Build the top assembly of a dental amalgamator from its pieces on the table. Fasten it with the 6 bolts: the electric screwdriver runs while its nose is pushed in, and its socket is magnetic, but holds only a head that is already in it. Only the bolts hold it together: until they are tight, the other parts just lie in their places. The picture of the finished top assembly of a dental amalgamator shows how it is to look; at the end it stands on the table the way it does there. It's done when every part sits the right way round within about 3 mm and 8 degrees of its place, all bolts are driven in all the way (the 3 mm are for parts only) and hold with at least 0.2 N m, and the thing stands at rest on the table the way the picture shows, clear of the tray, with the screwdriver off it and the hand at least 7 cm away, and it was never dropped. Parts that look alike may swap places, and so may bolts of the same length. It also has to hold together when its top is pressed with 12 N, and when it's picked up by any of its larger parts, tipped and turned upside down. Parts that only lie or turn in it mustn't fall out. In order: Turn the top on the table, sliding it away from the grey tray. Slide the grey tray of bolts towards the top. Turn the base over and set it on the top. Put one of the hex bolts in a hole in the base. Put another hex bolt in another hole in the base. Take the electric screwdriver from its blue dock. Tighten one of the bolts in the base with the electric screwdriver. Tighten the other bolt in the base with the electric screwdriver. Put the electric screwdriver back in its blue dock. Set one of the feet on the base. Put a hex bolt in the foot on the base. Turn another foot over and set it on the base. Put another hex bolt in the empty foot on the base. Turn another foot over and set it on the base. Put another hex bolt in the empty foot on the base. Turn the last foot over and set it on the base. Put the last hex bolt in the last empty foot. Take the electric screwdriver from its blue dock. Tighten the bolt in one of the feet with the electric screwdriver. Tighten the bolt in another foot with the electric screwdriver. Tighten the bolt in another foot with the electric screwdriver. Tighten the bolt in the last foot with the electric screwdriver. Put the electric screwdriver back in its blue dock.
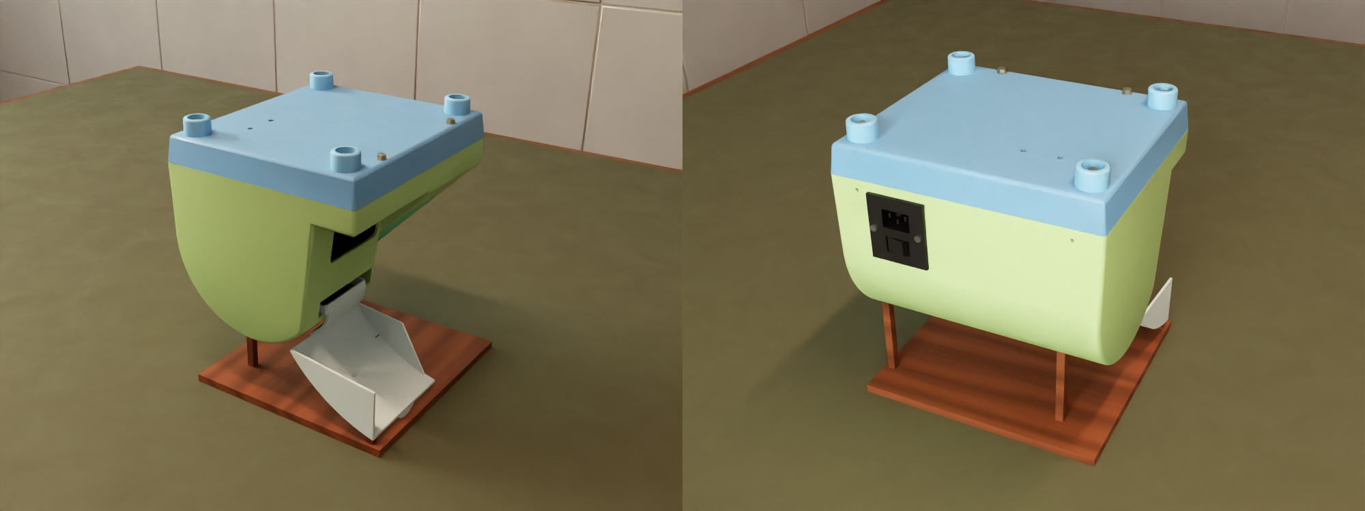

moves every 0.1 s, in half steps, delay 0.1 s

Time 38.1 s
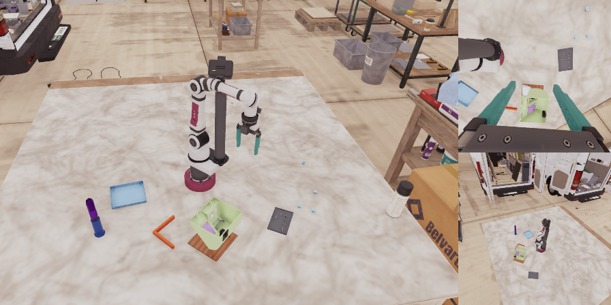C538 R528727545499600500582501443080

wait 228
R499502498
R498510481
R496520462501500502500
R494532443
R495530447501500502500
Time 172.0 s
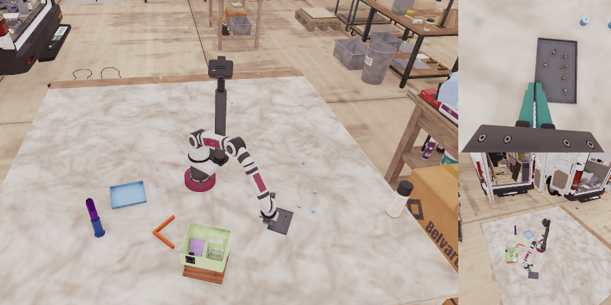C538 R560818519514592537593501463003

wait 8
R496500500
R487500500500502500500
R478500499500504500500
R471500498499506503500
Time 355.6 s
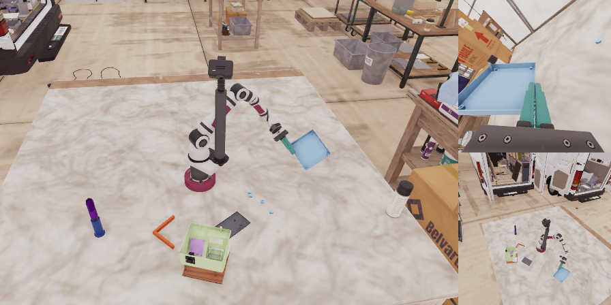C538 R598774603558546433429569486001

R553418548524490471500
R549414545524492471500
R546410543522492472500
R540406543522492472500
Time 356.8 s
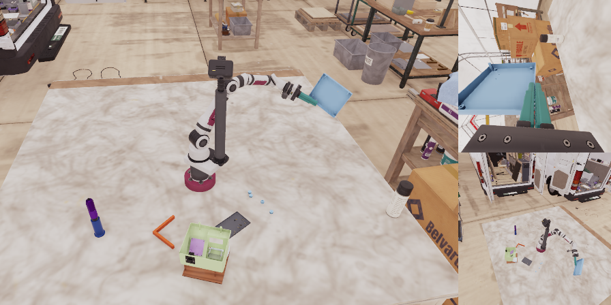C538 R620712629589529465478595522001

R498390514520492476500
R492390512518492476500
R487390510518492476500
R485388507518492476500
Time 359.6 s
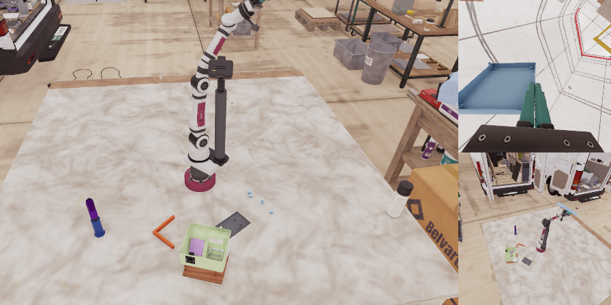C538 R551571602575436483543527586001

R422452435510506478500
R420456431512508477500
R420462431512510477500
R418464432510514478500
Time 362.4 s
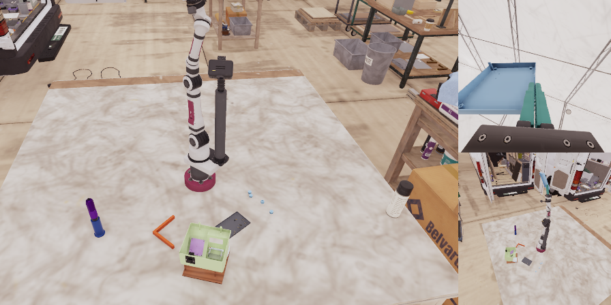C538 R461544574472405486596472499001

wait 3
R497498512496510502500
R493494532488522503500
R494494545485530505500
R500494544484534508500
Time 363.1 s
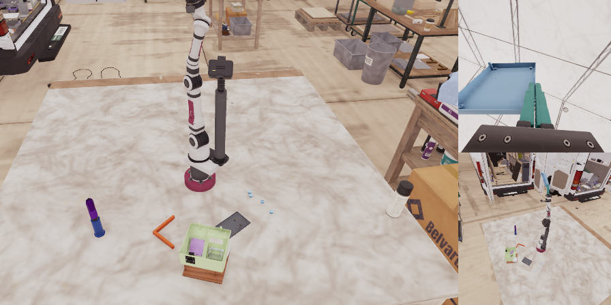C538 R460543577472404492596473493001

R509494540484534509500
R518496534485532511500
R525500521487532515500
R532502507490532516500
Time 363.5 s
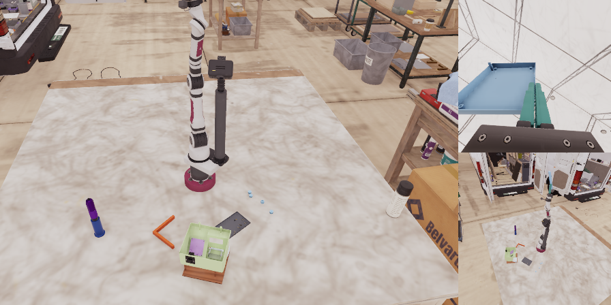C538 R461542585479403510593477472001

R537504490493530519500
R540506468495528522500
R540510444499526527500
R540516420504522529500
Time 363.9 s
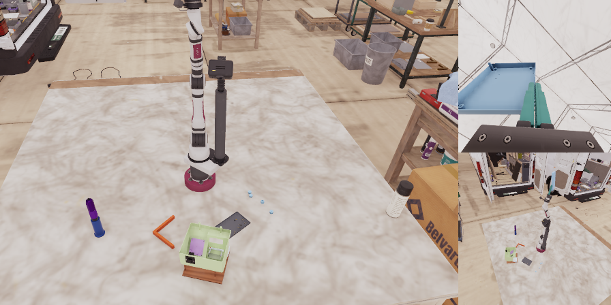C538 R469543583496402519587487452001

R533524404509516529500
R522528395513510527500
R514532392516506526500
R510536392517504523500
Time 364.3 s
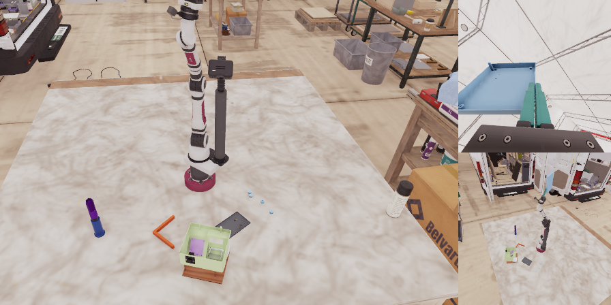C538 R475548564518403513580508441001

R507540396518502520500
R504546399520500519500
R500550403521500517500
R495554403522500514500
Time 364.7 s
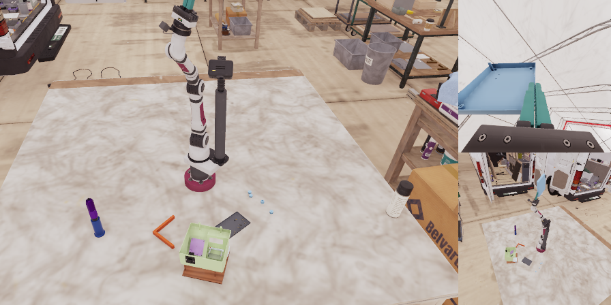C538 R477557541534406500577528442001

R494556406522498514500
R492560405524496513500
R488562407524496513500
R487562409524496513500
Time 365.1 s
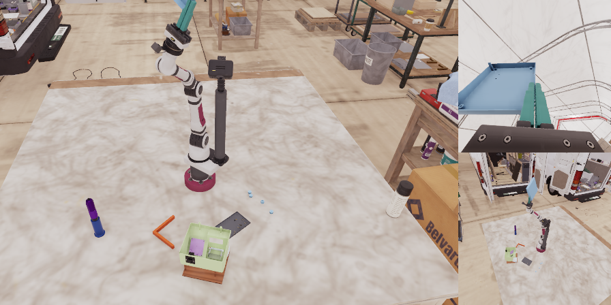C538 R475569520543411485574544449001

R487564414525496511500
R486570416524494509500
R487574420524494509500
R489578424524494509500
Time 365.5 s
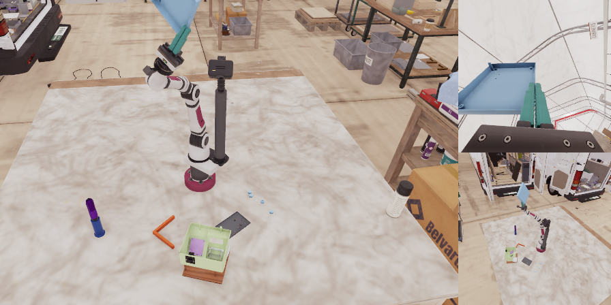C538 R472584501550418472572558461001

R491582427526492508500
R492586431526490508500
R491590433526490508500
R490592436525492506500
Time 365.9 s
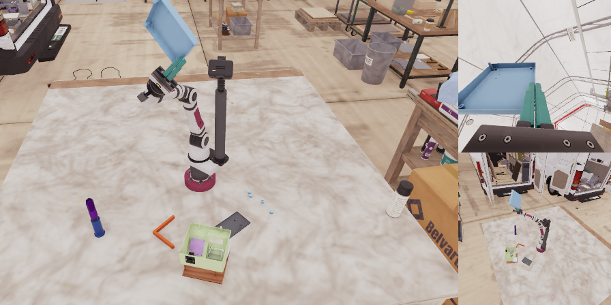C538 R470602486557428461570567477001

R492592440525490506500
R494596443527488505500
R498598448526488504500
R502602453526488504500
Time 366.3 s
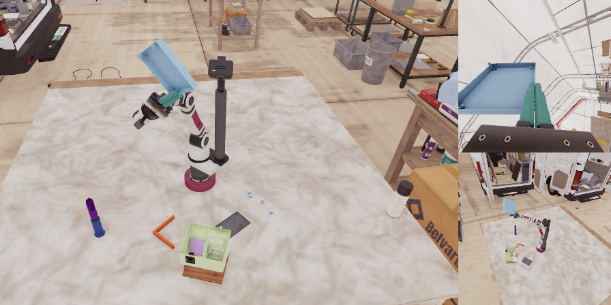C538 R468623473563438453569573496001

R506604460526488504500
R503604468526488504500
R502604471528486503500
R504606470528484503500
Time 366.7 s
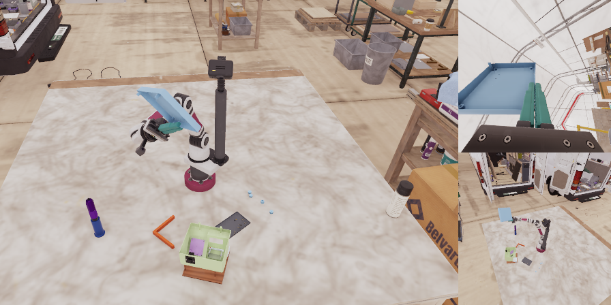C538 R469645464568448448567572516001

R505608473528484503500
R505610482527484501500
R504610489527484501500
R508610494529482500500
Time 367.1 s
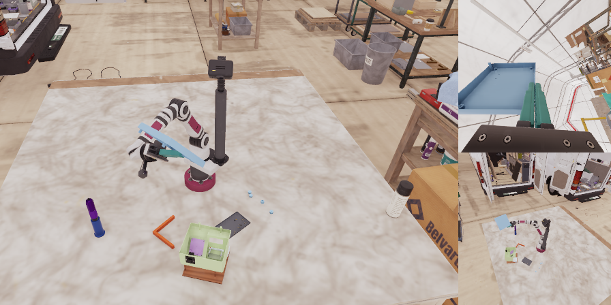C538 R470669459574460447564567538001

R513610499528482498500
R513608505528482498500
R513606509528480498500
R513606514529480496500
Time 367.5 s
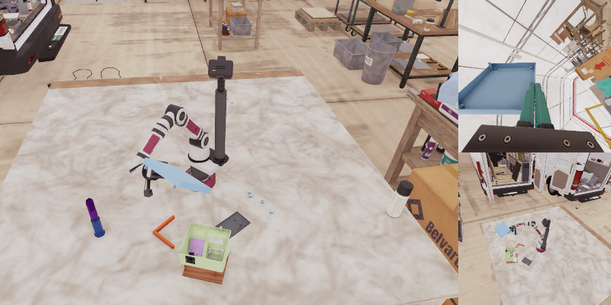C538 R472693458581469450558556559001

R515606517528480494500
R517608523528480494500
R518606529528478494500
R517604532528478494500
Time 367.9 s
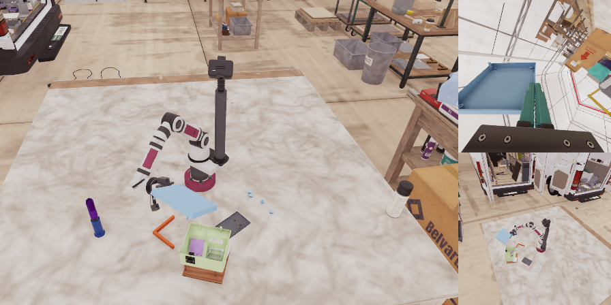C538 R475716462586475456551539577001

R518602534527480492500
R519600537526480490500
R523596545525478488500
R524592548525478488500
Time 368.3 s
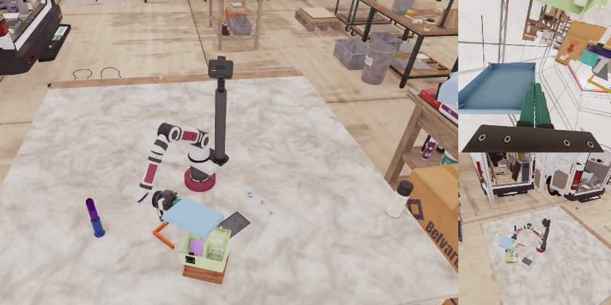C538 R479739470590476465540518590001

R524588546525480488500
R519582542524484489500
R516570535518486492500
R511556528514488492500
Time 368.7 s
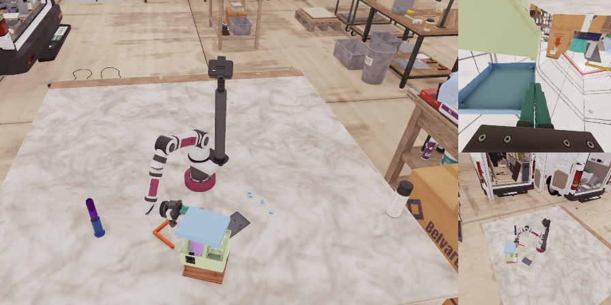C538 R484758480592473473527497596001

R507540521510492493500
R506528513507496497500
R505516506
hold
